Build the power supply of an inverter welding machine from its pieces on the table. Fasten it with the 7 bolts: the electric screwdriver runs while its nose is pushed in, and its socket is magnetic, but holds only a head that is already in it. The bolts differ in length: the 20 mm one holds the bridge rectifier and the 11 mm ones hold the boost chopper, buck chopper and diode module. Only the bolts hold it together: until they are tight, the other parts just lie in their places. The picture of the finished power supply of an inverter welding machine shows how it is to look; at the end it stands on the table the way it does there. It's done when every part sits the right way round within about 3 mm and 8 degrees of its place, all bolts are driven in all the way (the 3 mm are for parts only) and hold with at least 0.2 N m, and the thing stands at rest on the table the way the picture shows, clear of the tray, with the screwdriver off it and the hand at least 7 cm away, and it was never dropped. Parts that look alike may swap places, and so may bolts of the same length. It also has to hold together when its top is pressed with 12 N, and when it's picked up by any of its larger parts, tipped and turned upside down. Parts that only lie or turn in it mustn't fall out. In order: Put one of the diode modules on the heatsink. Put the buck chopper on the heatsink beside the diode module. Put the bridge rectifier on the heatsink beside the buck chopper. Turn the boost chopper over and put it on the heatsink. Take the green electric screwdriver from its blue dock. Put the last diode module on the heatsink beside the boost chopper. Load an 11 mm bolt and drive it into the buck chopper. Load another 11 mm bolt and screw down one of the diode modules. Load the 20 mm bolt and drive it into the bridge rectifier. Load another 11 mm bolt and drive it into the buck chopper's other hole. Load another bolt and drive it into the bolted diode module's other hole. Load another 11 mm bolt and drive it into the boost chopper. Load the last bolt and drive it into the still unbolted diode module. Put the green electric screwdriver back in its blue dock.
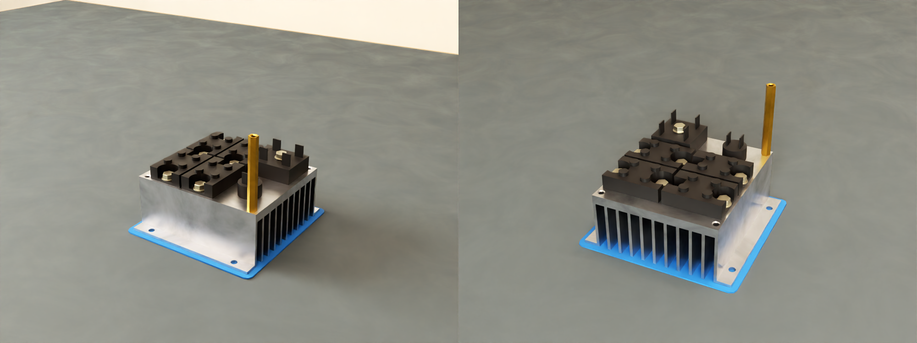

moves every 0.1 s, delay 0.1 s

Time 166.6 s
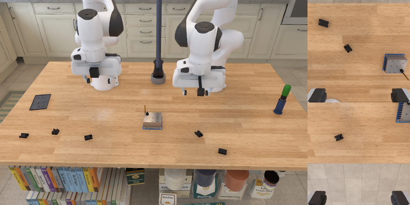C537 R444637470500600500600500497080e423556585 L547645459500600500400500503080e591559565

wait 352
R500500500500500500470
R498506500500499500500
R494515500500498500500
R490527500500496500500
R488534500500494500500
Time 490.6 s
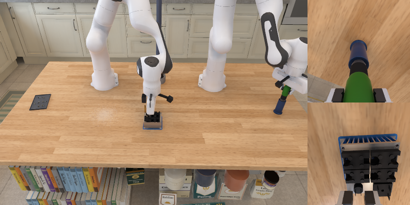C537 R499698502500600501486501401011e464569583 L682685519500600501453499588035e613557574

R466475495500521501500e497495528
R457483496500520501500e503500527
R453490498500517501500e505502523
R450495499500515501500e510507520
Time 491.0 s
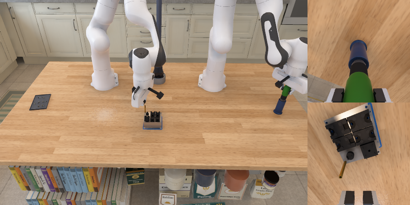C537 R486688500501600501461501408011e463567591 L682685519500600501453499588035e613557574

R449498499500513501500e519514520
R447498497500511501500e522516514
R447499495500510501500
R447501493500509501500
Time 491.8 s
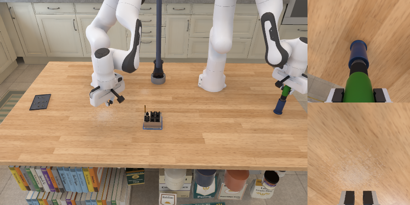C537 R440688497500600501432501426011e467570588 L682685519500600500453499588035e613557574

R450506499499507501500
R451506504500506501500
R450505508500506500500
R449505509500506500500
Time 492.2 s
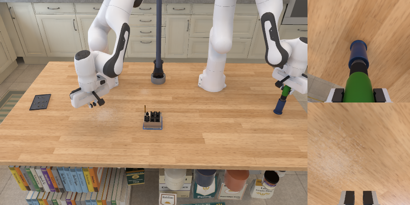C537 R419690497501600500426501433011e463569578 L682685519500600500453499588035e613557574

R448505510500505501500
R449506508500505501500
R450506505500506501500
R452507506500506500500
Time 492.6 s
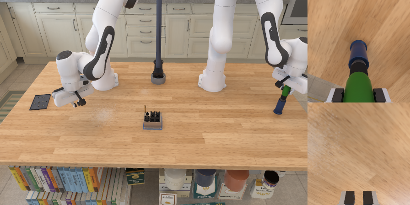C537 R397693501501600500421501439011e455568567 L682685519500600500453499588035e613557574

R453507509500505500500
R453507514499505501500
R454507520499505501500
R455508525500505501500
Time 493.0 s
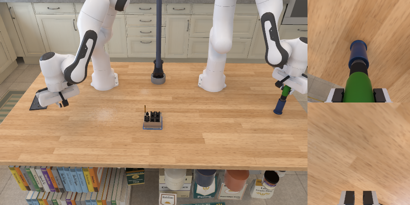C537 R377696506500600500417500445011e444568558 L682685519500600501453499588035e613557574

R457508527500506500500e471499485
R458507527500506500500e468498488
R458507529500505501500
R458508529500505501500
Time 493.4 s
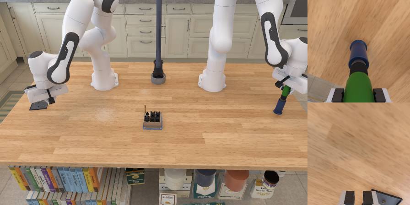C537 R359699517501600500413501452011e432567552 L682685519500600500453499588035e613557574

R458511528500506500500
R459514526500506500500
R461516525500505501500
R466517522500505501500
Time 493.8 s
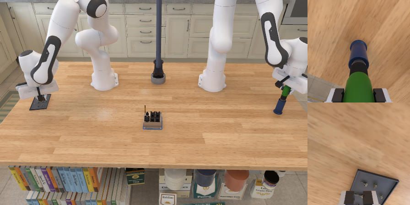C537 R343703528501600500409501458011e423571545 L682685519500600500453499588035e613557574

R472518519500505500500
R481516513
R488513508500502501500
R495508503499501501500
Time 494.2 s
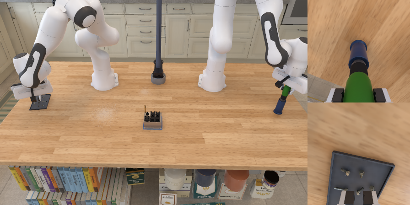C537 R331711536501600500407501463011e411579536 L682685519500600501453499588035e613557574

R499504501
R500500500500500500500
hold
R500500500
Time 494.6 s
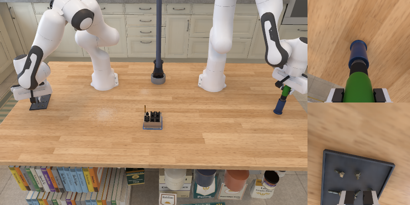C537 R330713537500600500407500464011e410580536 L682685519500600501453499588035e613557574

hold
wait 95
R500502500
R500505500
R500508501500501500500
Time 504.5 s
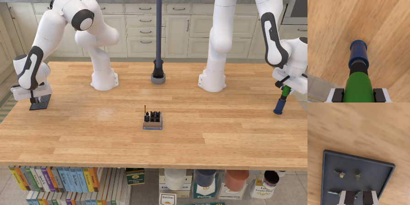C537 R330714537500600500407500464011e410580535 L682685519500600501453499588035e613557574

R500509501e498508493
R501509501500501500500
R501509501
R501507501
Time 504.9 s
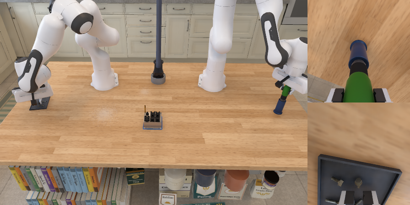C537 R330718537500600500406500465011e409583533 L682685519500600501453499588035e613557574

R501505501
R500503500
hold
R500500499
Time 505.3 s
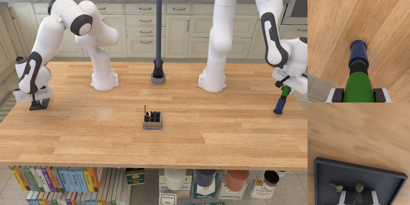C537 R330719537500600500406500465011e408584532 L682685519500600501453499588035e613557574

hold
hold
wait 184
Le503500503
hold
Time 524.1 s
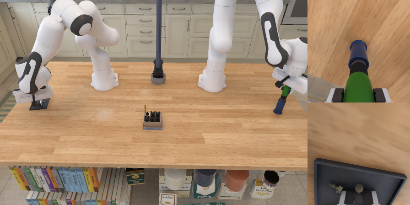C537 R330719537500600500406500465011e408584532 L682685519500600501453499588035e614557575

hold
hold
hold
hold
Le503500503
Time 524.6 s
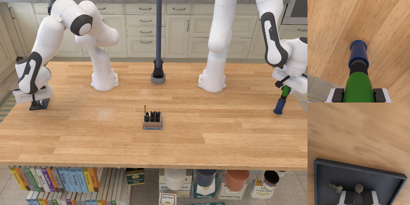C537 R330719537500600500406500465011e408584532 L682685519500600501453499588035e614557575

hold
R500500500500500500490 L501499500
L501494500
L500486499e495498512
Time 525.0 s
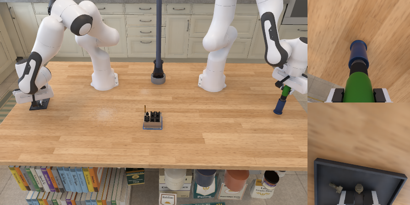C537 R330719537500600500406500465007e408584532 L682685519499600500453500588035e614557576

L499476499
L499468500
L500461500
R500499500 L499458500500501500500
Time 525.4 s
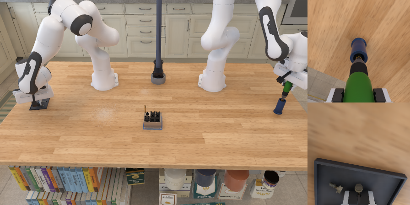C537 R330719537500600500406500465003e408584532 L681676519500600500453500588035e611556583

R501496500 L495459499500505500500
R503492498500500498500 L488463498500509500500
R510487495500500494500 L476470495500513500500
R520484492500499489500 L465477493501516500500
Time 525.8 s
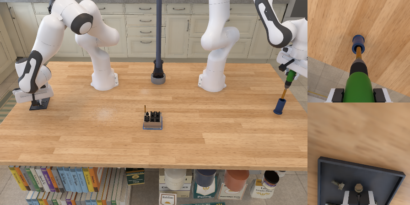C537 R331717537502600500406502465003e410581534 L678658518500600500461500592035e601556598

R532483488499498483500 L457482492501516500500
R541484486499497477500 L452485492500515501500
R547483485498495475500 L451488493500513501500
R550483485497494475500 L451492492500511501500
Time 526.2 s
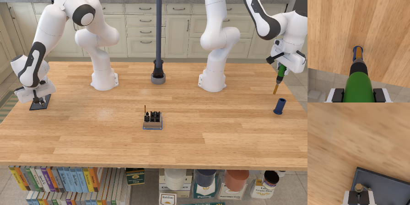C537 R346710531528596499411526462003e411573543 L659651516500600500483500599035e595559610

R549482484497493475500e497490514 L451494490500510501500
R546482483496493476500 L451494488500509500500
R546483482494493477500 L451493488500508500500
R547484482493493478500 L451494489500508501500
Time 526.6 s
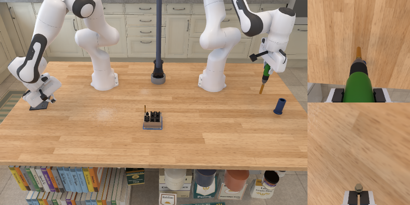C537 R366703524559581498429551452003e410569548 L639648512501600500496500600035e593561618

R547484482492492480500 L450494490500507501500
R547483482490492481500 L448495490500507501500e500503507
R547484483489492482500 L447494491500507501500
R547486483488492483500 L446495493500506501500
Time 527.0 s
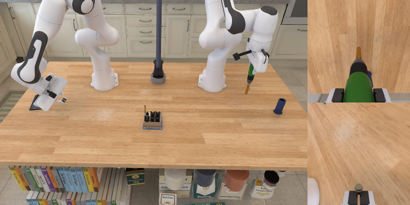C537 R386696517579561498451561437003e410568551 L617646508501600500507500600035e593563622

R548486482487493485500 L446494494500506501500
R548486481486493486500 L446496494500506501500
R548486480485493488500e509499499 L448496494500506501500
R547487480484493489500 L449497494500506501500
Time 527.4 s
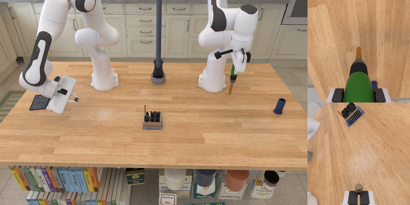C537 R406690509590543497471555421003e412568551 L595644506501600500515500599035e595563622

R547488480483494490500 L448497495500505501500
R547490480482494491500 L447496496500505500500e499495489
R549492480482495493500 L448496495500505500500
R549493481481495494500 L448496494500505501500
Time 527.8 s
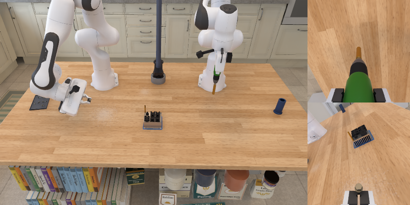C537 R425685501595530498486536408003e416567551 L573642504501600500523500597035e596561618

R549494482480495496500 L448497495500505501500
R546495483480495497500 L448497496500505501500
R543496487484496498500 L448497495500505501500
R538498490488498499500 L448497493500505501500
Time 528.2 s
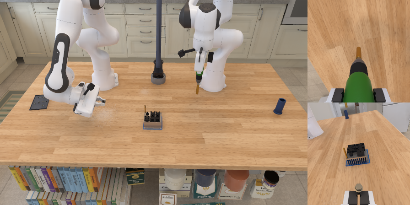C537 R445683493597525498495509401003e421567551 L552641502501600500530499596035e595558609

R531500493492499500500 L447497493500505501500
R521501496496500500500 L446497493500505501500
R511501498 L445498492500504501500
L444498491500504501500
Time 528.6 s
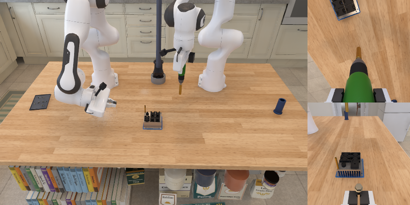C537 R457682491597524497497500400003e424567551 L530640500501600500536499593035e591556595

L444497491500504501500
L444495491500504501500
L445495491500504501500
L446496491499505501500
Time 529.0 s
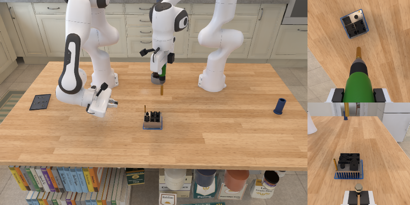C537 R457683491597524497497500400003e424567551 L506638496501600501541499591035e586557578

L449497492499505501500
L450499492500504501500
L451500492500503501500
L451500492500503500500
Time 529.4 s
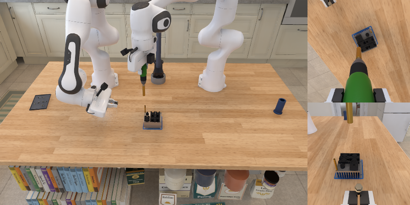C537 R457683490597524497497500400003e424567551 L485637493501600500547499588035e579563560

L450498493500504501500
L450499493500504501500e473529466
L457501494499503501500
L467505496499502500500
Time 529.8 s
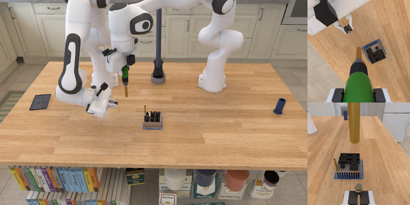C537 R457683491597524497497500400003e424567551 L466637491500600501551499586035e571571549

L480506498
L491508500500501500500
L497504500
L499501501
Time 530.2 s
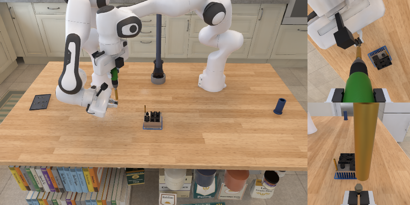C537 R457683491597524497497500400003e424567551 L456640490501600500553499585035e563579544

hold
hold
hold
hold
hold
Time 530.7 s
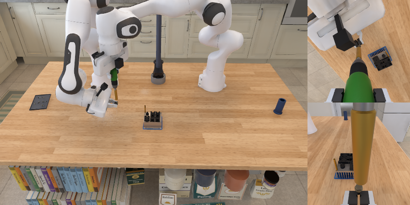C537 R457683491597524497497500400003e424567551 L456640490500600500553500585035e563579544

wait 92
L500501500
L501504501
L501506502
L501506502
L501506502
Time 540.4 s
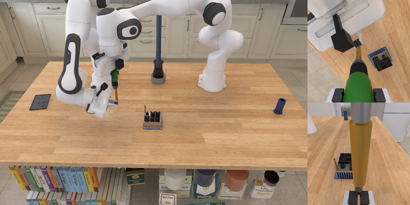C537 R457683491597524497497500400003e424567551 L457642490500600500553500585035e564578544

L500506501
L500503500500498500500
L500502500500494500500
R500499500 L500501500500489500500
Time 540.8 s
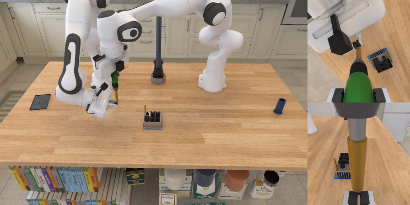C537 R457683491597524497497500400003e424567551 L457644491500600500551500586035e564578544

L500501500500485500500
L501501500500483500500
L501502500500483500500
L501502500500483500500
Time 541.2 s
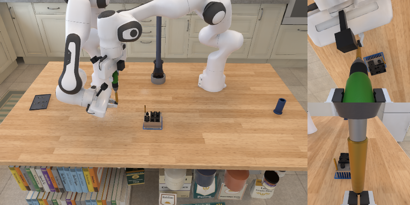C537 R457683491597524497497500400003e424567551 L457644491500600500530500595035e564578545

L500502500500482500500
L500501500500482500500
L500501501500483499500
L500501500500483500500
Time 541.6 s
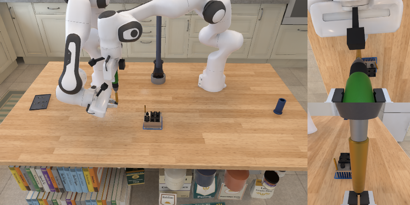C537 R457683491597524497497500400003e424567551 L457644491500600500507500600035e563577546

L500501500500482500500
L500501500500482500500
L500501500500482500500
L500501500501483500500
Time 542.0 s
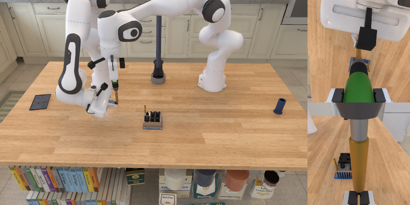C537 R457683491597524497497500400003e424567551 L457644491500600500480500598035e563577547

L499501500500483500500
L499501500500484500500
L500501500500485500500
L500501500
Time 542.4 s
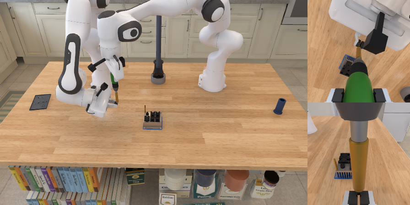C537 R457683490597524497497500400003e424567551 L457645490500600500453500588035e562577548

L500500501500500500500
L499500500500505500500
L500500500500507500500
hold
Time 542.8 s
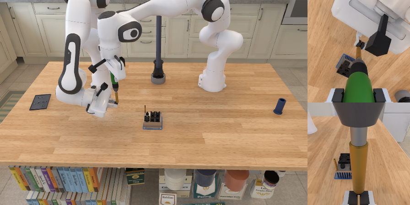C537 R457683491597524497497500400003e424567551 L457645491500600500452500588035e562577548

L500500500
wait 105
R500500500500500500514
R500500500500500500510
hold
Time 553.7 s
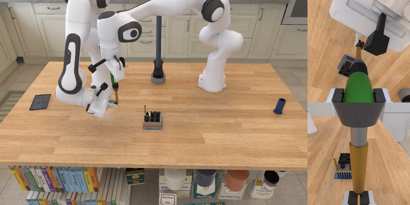C537 R457683491597524497497500400003e424567551 L457645491500600500456500590035e562577547

L500500500
hold
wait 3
R499500500 L500498500
R496500500 L501496500
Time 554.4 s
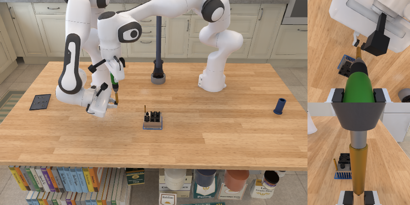C537 R457683491597524497497500400013e424567551 L457645491500600500456500590035e562577547

R491500500 L503495499
R484500502501500500500 L509497499
R477500505502500500503 L518503499
R469502510503501500500 L530510499
